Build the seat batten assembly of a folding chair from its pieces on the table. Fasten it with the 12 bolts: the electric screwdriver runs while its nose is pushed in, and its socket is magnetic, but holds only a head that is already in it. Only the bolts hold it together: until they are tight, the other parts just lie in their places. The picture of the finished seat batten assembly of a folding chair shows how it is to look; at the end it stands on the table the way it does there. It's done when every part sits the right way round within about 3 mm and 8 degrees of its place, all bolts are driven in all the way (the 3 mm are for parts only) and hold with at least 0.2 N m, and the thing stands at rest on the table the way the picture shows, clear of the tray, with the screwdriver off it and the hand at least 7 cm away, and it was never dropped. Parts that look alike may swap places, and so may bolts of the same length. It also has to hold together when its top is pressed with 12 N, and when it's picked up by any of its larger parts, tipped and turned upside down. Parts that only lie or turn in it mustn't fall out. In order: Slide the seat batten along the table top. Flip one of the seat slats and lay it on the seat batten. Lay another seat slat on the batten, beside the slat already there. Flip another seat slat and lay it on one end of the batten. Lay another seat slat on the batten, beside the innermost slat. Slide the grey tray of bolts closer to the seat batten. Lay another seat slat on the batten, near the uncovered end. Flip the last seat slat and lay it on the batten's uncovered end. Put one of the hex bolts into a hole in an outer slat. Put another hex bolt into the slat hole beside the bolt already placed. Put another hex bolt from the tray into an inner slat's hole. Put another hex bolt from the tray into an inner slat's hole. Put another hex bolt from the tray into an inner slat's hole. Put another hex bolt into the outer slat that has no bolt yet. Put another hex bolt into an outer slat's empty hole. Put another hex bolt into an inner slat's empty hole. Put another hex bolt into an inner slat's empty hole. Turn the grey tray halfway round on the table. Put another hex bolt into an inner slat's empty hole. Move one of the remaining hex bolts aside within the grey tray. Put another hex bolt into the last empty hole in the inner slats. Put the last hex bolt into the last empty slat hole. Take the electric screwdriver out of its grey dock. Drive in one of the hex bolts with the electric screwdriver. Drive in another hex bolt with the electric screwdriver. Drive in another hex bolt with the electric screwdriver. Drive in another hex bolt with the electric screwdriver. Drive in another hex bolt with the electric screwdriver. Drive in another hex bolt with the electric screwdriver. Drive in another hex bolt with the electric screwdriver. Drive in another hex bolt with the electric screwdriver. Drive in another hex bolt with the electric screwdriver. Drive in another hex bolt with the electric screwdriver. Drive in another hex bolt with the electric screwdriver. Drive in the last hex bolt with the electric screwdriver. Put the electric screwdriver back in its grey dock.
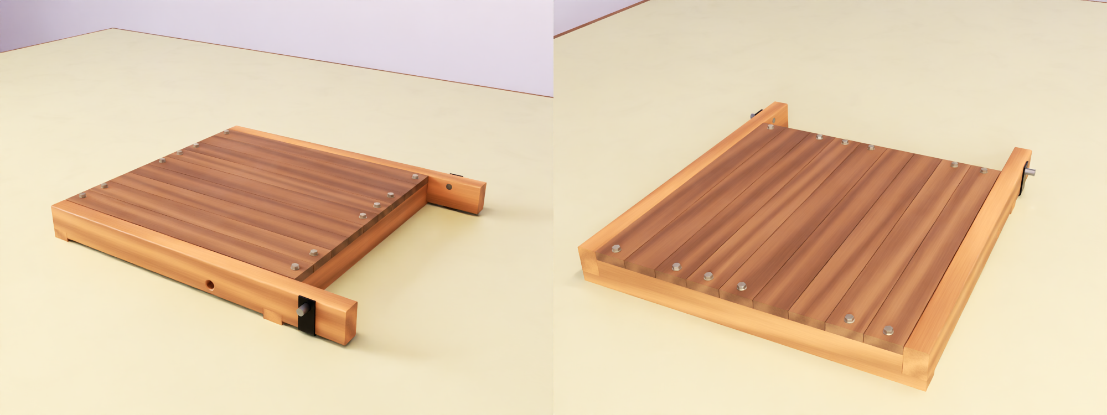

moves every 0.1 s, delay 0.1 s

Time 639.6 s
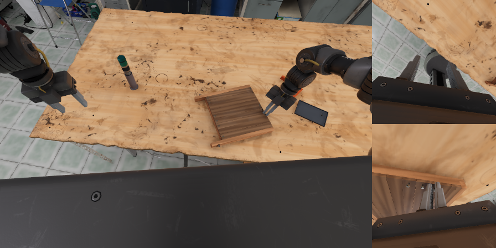C565 R597672344472593475568501427006e622576309 L406616319500600500595500532060e357534288

R500500499500500500515
R500500499500500500507
hold
hold
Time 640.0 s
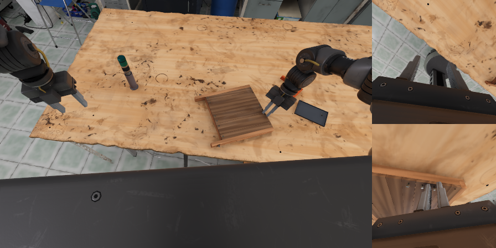C565 R597672344472593475568500427013e622576309 L406616319500600500595500532060e357534288

hold
hold
hold
hold
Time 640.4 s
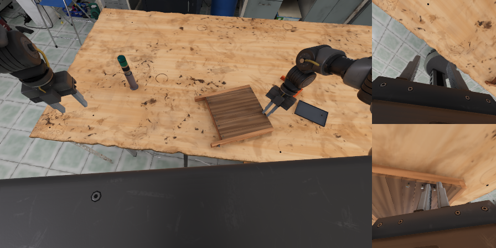C565 R597672343472593475568500427013e622576309 L406616319500600500595500532060e357534288

hold
hold
hold
hold
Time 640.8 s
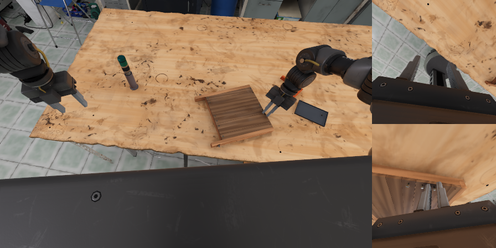C565 R597672344472593475568500427013e623576309 L406616319500600500595500532060e357534288

hold
hold
hold
hold
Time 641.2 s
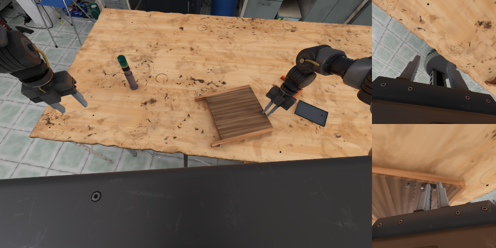C565 R597672344472593475568500427013e622576309 L406616319500600500595500532060e357534288

hold
hold
hold
hold
hold
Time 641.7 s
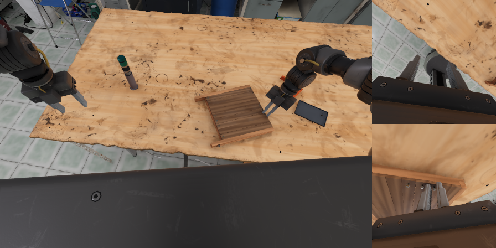C565 R597672344472593475568500427013e622576309 L406616319500600500595500532060e357534288

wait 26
R500498500
R500495501
R505491501503500499500
R512487501506498498500
R523485500510496495500
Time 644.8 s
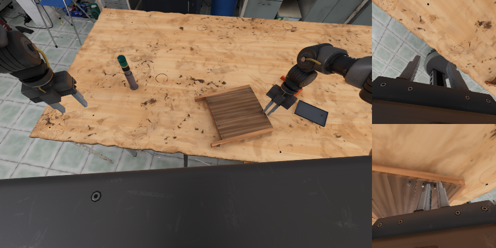C565 R597670344473593476568501427013e624574308 L406616319500600500595500532060e357534288

R533484500516495493500
R543486501521494491500
R551488501525493489500
R555493502526493487500
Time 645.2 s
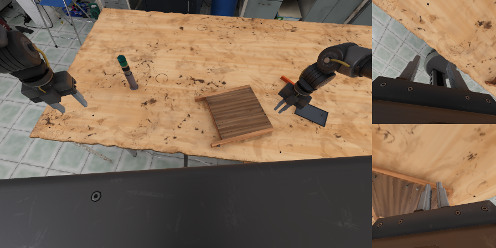C565 R610664344484599495574509433013e638568296 L406616319500600500595500532060e357534288

R556497502525493486500e529486450
R557501502524495485500
R556504501523497483500
R556509499521499482500
